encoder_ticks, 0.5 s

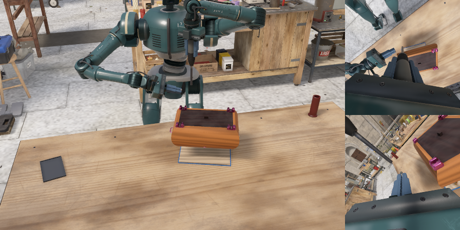R joints 58 40 -77 112 -61 32 -28, 374 59 239, -8 95 -29, 88 -7 -48, 2. L joints 117 36 -84 109 119 -103 45, 364 118 424, 0 0 -100, 54 84 0, 32. Torso joints 416. Base. Camera 1807 141 994, -85 -7 -53, -7 100 -3
2710,2501,1171,3317,1352,2407,1732,2,3385,2461,1094,3284,3400,875,2555,32,416,0,0,2048

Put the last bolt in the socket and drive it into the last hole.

2533,2388,1289,3267,1343,2403,1313,0,3385,2460,1095,3281,3403,874,2554,0,416,0,0,2048
